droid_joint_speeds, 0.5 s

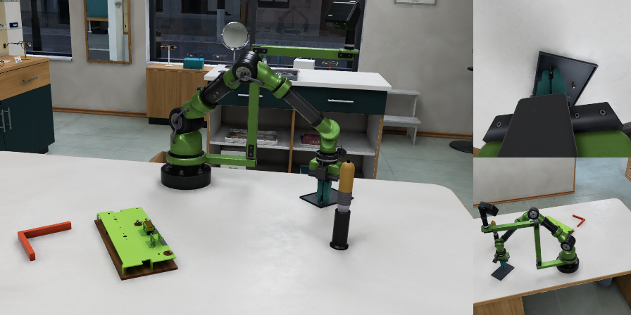R joints -54 46 33 93 -45 58 107, 95 458 15, -2 1 -100, -39 -92 0, 6. Camera 1586 345 612, -95 -10 -31, -12 99 4

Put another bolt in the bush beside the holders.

[0.05, -0.06, 0.02, 0.01, 0.01, 0.09, -0.12, 1.00]
